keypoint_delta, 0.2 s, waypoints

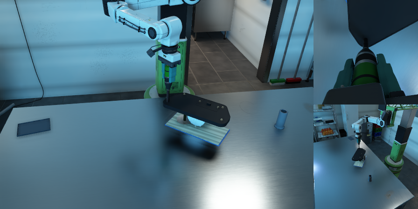R 55 582 1102, 0 100 0, 60 0 -80, 36. Base. Camera 844, 0 55 84, 100 0 0

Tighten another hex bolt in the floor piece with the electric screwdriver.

R499504501522501471478500528
